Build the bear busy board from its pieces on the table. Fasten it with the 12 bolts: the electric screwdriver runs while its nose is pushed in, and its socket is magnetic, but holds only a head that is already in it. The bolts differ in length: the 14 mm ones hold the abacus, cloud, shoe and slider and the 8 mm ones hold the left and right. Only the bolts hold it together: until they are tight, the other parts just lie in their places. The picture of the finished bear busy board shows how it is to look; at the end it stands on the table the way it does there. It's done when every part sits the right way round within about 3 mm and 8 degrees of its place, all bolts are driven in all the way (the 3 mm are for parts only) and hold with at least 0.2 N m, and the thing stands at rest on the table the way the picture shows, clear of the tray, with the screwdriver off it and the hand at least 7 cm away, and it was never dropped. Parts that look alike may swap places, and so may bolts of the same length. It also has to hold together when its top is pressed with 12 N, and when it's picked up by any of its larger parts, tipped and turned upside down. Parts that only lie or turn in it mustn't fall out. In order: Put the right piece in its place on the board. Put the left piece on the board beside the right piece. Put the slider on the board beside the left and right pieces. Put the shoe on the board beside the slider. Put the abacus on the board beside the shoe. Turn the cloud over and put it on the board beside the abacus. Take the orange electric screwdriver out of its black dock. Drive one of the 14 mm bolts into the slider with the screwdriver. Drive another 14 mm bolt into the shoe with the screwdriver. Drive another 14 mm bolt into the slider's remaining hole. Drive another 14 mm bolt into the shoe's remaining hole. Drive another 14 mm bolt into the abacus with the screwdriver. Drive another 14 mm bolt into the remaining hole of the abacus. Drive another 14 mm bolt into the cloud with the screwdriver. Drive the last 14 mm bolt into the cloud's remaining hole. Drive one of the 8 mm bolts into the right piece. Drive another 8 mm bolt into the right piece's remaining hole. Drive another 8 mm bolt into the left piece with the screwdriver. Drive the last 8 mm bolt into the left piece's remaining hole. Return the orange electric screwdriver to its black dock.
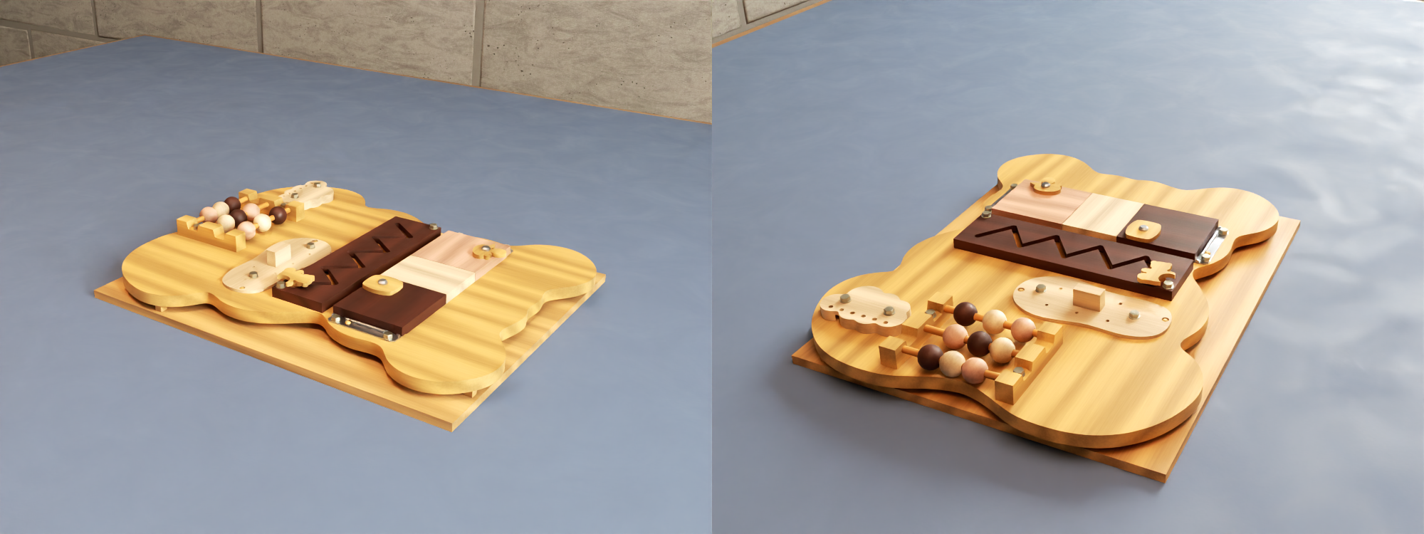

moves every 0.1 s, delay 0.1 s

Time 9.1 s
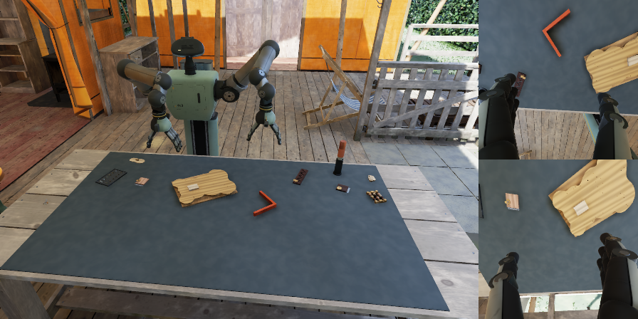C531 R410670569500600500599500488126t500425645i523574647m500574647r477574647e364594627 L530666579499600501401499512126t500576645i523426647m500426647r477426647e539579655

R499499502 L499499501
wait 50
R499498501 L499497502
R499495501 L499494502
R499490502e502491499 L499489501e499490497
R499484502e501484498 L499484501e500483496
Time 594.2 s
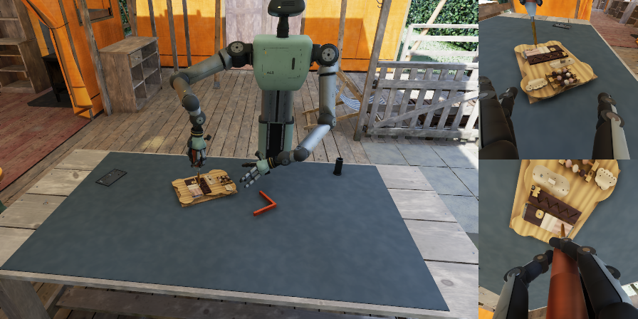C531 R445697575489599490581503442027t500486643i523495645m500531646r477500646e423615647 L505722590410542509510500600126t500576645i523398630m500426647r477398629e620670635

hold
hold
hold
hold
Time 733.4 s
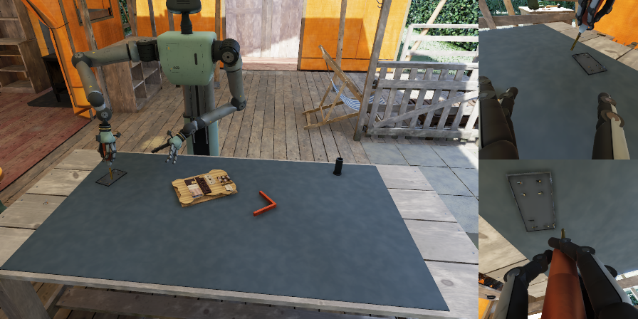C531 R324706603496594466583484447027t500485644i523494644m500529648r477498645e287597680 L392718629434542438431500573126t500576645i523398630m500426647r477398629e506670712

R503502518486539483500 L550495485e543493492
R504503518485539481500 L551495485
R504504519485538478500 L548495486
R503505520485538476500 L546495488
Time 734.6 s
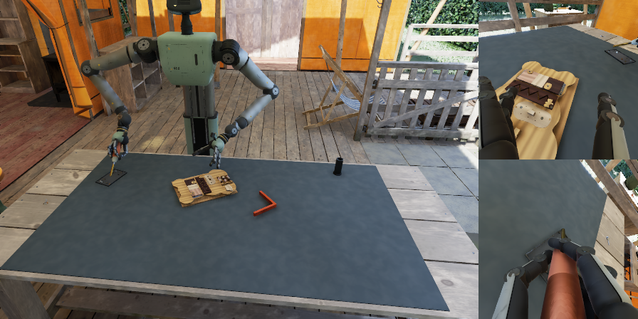C531 R327719626492561421415454473026t500485644i523494644m500529648r477498645e289618694 L455712609434542438432500573126t500576645i523398630m500426647r477398629e554645700

R503517513487519474500e517538502 L546496488
R502515510491513481500e514530509 L549495488
R502511506495507490500 L550495487
R502507503498503496500e506511506 L550495486
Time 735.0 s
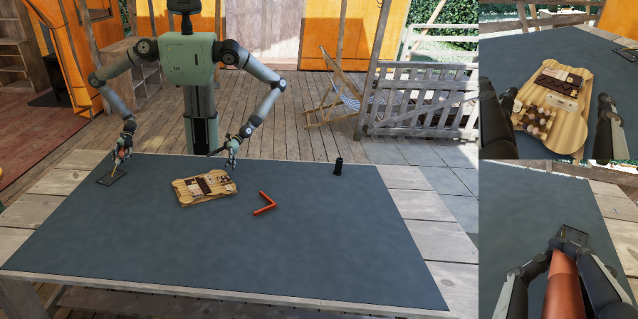C531 R328726631491549413401486502026t500485644i523494644m500529648r477498645e295631696 L476711603434542438432500573126t500576645i523398630m500426647r477398629e562633696

R501502501 L549495487
L547494488
L547496489
L546497487
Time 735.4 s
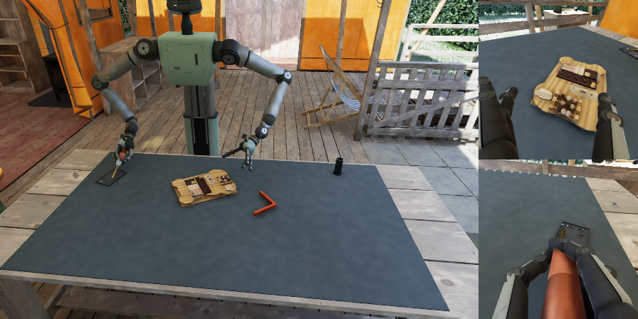C531 R329727631491549413401488504026t500485644i523494644m500529648r477498645e295632697 L498708597434542438432500573126t500576645i523398630m500426647r477398629e568623693

L542497487
L535496488e504491491
L526497491
L517497496
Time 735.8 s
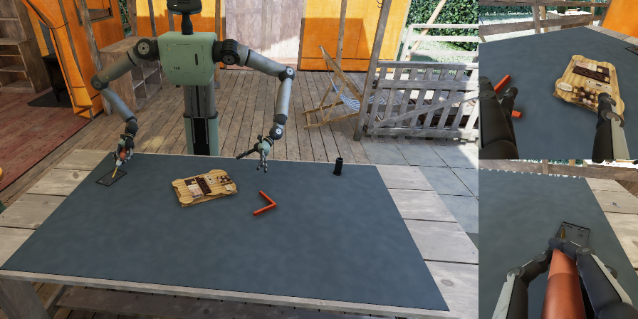C531 R329727631490549413401487504026t500485644i523494644m500529647r477498645e295632697 L515707591434542438432500573126t500576645i523398630m500426647r477398629e569619690

L508498499
hold
hold
hold
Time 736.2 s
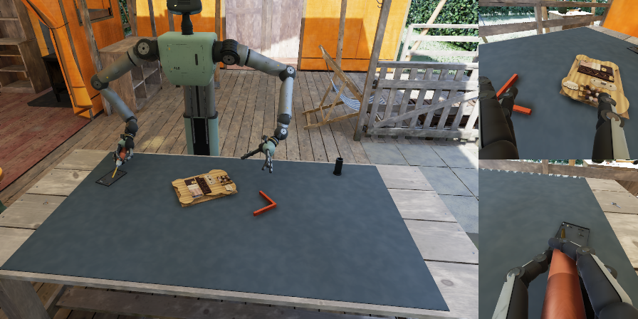C531 R329727631490549413401487504026t500485644i523494644m500529647r477498645e295632697 L518707590434542438432500573126t500576645i523398630m500426647r477398629e569619689

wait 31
R500499500
R500500497
R499502493
R499503490
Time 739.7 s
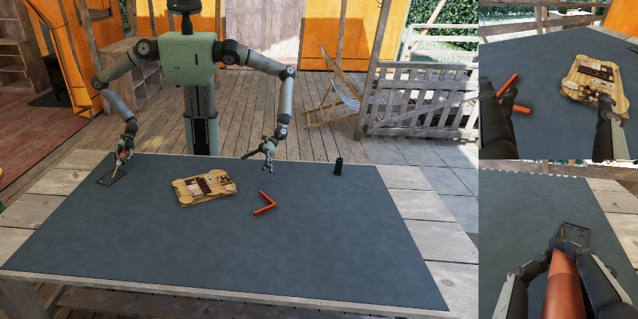C531 R329728630491549413401487504026t500485644i523494644m500529647r477498645e295632696 L518707590434542438432500573126t500576645i523398630m500426647r477398629e569619689

R499503489
R499504492
R499504496
R499504498
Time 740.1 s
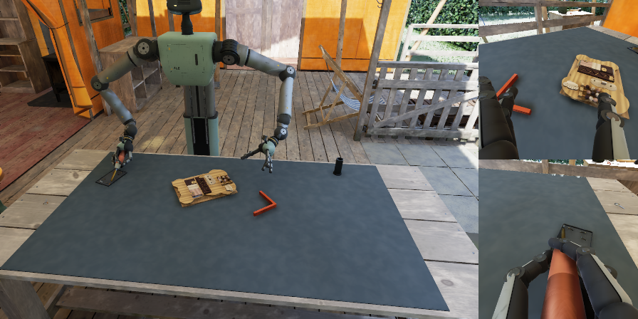C531 R328730626490549413401487504026t500485644i523494644m500529647r477498645e296633695 L518707590434542438432500573126t500576645i523398630m500426647r477398629e569619689

R500503498
R501502497
R501501496i500497499
R500500496 L500499501
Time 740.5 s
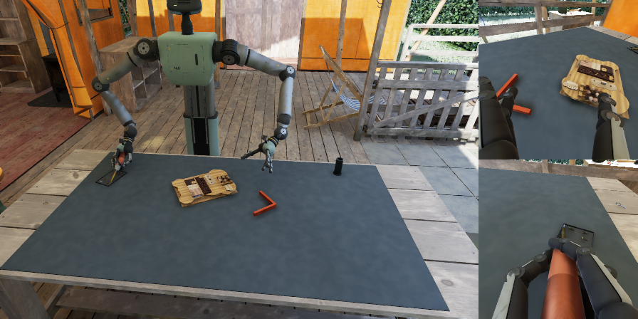C531 R328731624490548413401487504026t500485644i523494644m500529647r477498645e297634694 L518707590434542438432500573126t500576645i523398630m500426647r477398629e569619689

R500500497
R500500498
Ri500497498
hold
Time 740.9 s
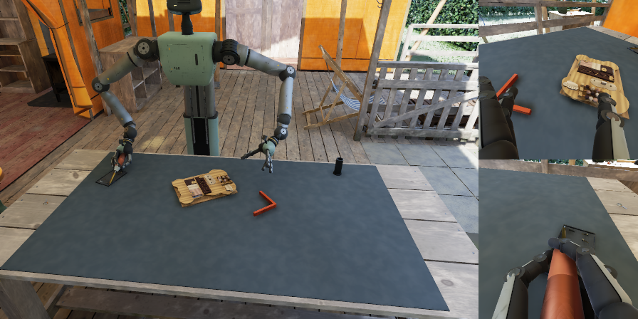C531 R328732623490548413401487504026t500485644i523494645m500529647r477498645e297634694 L518707590434542438432500573126t500576645i523398630m500426647r477398629e569619689

hold
Ri500498499
R500499501
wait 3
R500500500
hold
hold
R500500499
hold
R500500500501498503500
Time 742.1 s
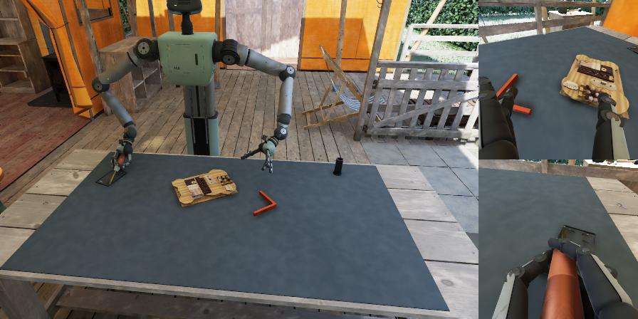C531 R328732622490548413401487504026t500485644i523494644m500529647r477498645e297634694 L518707590434542438432500573126t500576645i523398630m500426647r477398629e569619689

R500500500502495509500
R499501500503493514500
R499501500503492516500
R500500500503492517500
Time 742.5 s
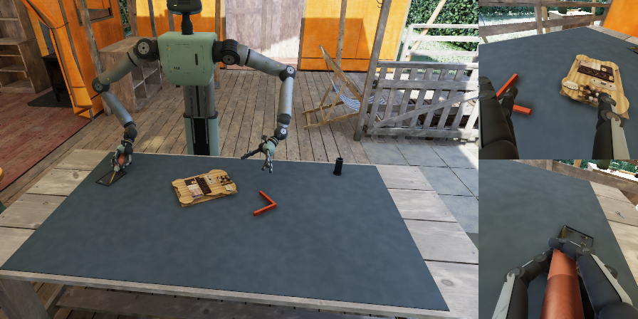C531 R328732622489548413405469495026t500485644i523494644m500529647r477498645e298635693 L518707590434542438432500573126t500576645i523398630m500426647r477398629e569619689

R500500501504492517500
R500500500504492517500
R500500500503492517500
R500500500503492516500
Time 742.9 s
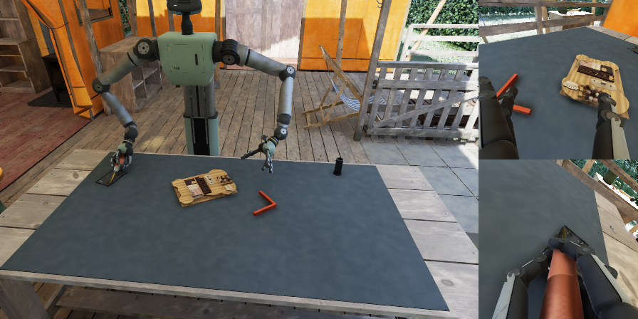C531 R327732623485549414418446483026t500485644i523494644m500529647r477498645e298636692 L518707590434542438432500573126t500576645i523398630m500426647r477398629e569619689

R499501500503492516500
R499500500503492516500
R500500500503492516500
R500500500504492517500
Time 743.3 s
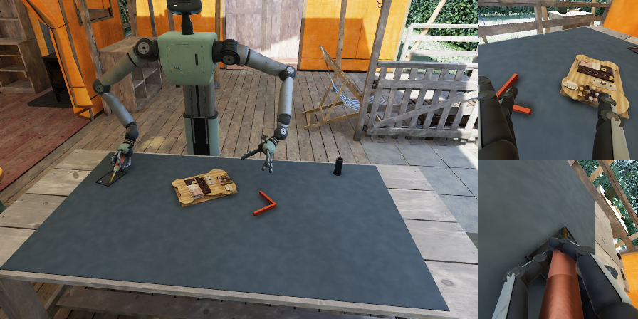C531 R327733623483549414436428472026t500485644i523494644m500529647r477498645e299637692 L518707590434542438432500573126t500576645i523398630m500426647r477398629e569619689

R499501500504492517500
R499501500503491516500
R499500500503491516500
R500499500503495510500
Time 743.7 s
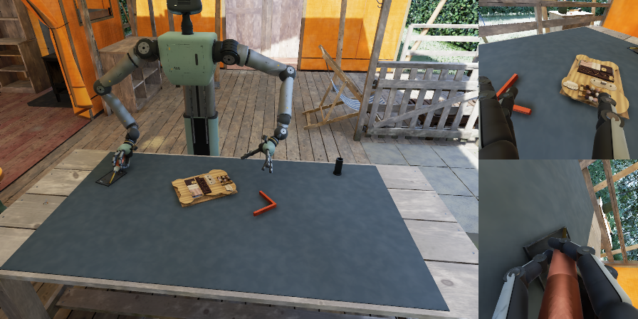C531 R326733623480548414460416462026t500485644i523494644m500529647r477498645e300638691 L518707590434542438432500573126t500576645i523398630m500426647r477398629e569619689

R501499499500501497500
R501499499498505486500
R501499499498507483500
R501499499498507482500
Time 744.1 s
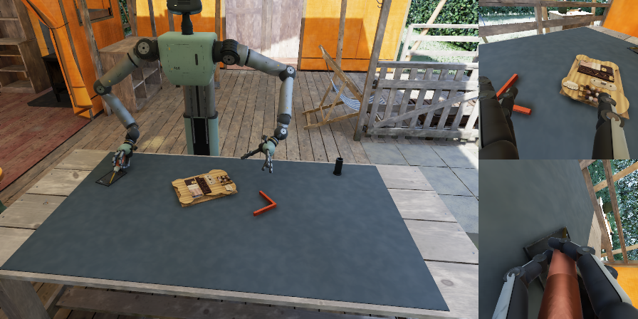C531 R327733623481549415448421467026t500485644i523494644m500529647r477498645e299637692 L518707590434542438432500573126t500576645i523398630m500426647r477398629e569619689

R501499499498507482500
R501499499498507482500
R501499499498507483500i500499500
R501499499498507483500
